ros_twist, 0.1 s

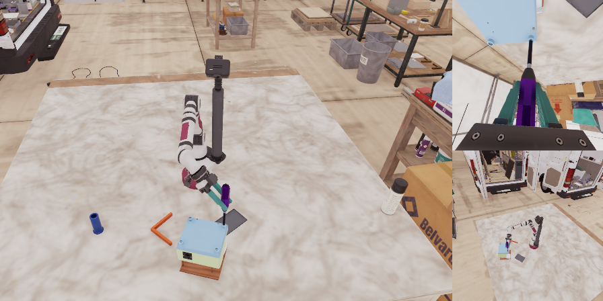R 310 399 332, -12 72 -68, -98 -17 -1, 30. Camera 1042 869 1292, -65 -43 -63, -57 82 3

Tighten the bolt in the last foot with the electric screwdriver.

twist: {linear: {x: 0.000, y: 0.000, z: 0.000}, angular: {x: 0.00, y: 0.00, z: 0.00}}
gripper: {position: 0.000}
